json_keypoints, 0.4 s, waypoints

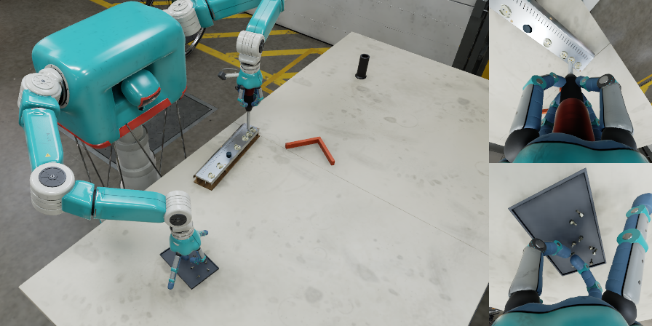R 539 -253 22, 6 2 -100, 97 24 6, 4, tips 0 -9 111, 95 0 110, 0 9 111, -96 0 108. L 353 246 187, -1 1 -100, -100 0 1, 22, tips 0 19 121, 18 0 120, 0 -17 120, -18 0 121. Base. Camera 1098 -713 1091, -45 56 -70, 78 63 0
{"right": {"points": [531.9, -254.7, 141.5, 527.6, -255.6, 20.9, 551.3, -249.7, 22.5], "thumb": [0.0, -8.9, 111.1], "index": [95.0, 0.0, 109.7], "middle": [0.0, 8.9, 111.5], "ring": [-96.2, 0.0, 108.4]}, "left": {"points": [354.3, 245.2, 307.2, 331.4, 245.9, 187.6, 373.7, 245.9, 186.9], "thumb": [0.0, 19.0, 120.8], "index": [18.0, 0.0, 120.4], "middle": [0.0, -16.6, 120.2], "ring": [-17.9, 0.0, 121.0]}, "base": [0.0, 0.0, 0.000]}

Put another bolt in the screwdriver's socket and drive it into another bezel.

{"right": {"points": [531.8, -254.8, 141.6, 527.3, -255.7, 21.0, 551.4, -249.7, 22.6], "thumb": [0.0, -9.1, 111.2], "index": [96.6, 0.0, 108.2], "middle": [0.0, 9.7, 111.4], "ring": [-96.5, 0.0, 108.1]}, "left": {"points": [354.7, 244.3, 299.7, 339.2, 244.9, 179.9, 366.6, 244.9, 179.5], "thumb": [0.0, -1.9, 107.8], "index": [-11.0, 5.0, 100.4], "middle": [2.0, 10.4, 100.2], "ring": [11.1, 5.0, 101.0]}, "base": [-0.2, 0.0, 0.000]}
